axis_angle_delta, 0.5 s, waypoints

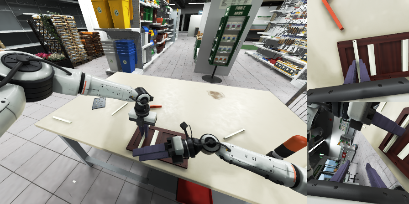R 344 66 123, -8 97 -24, 19 -22 -96, 62. L 502 68 33, 0 -1 -100, -25 -97 1, 12. Base. Head 2 38. Camera 157 4 530, 79 3 -61, 4 -100 0

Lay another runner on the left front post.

right position: 0.0 0.1 0.0
left position: 0.2 0.0 -0.6; rotation: 0.86 -0.36 -0.36 0.4; gripper: 0.0
base: 0.0 0.0 0.0
